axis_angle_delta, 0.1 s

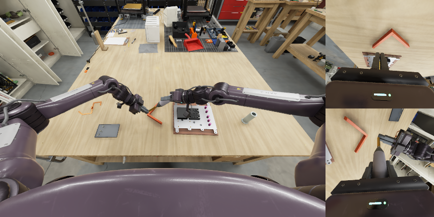R 524 -16 228, 36 75 -56, -34 66 67, 36. L 515 104 118, 0 -55 -83, 100 0 0, 3. Base. Head 0 55. Camera 129 0 706, 57 0 -82, 0 -100 0

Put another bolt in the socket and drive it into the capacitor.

right position: -0.1 0.1 0.1; rotation: 0.52 0.48 0.70 0.3; gripper: 0.0
left position: -0.3 -0.1 0.1; rotation: -0.91 -0.36 0.19 0.2; gripper: 0.0
base: 0.0 0.0 0.0
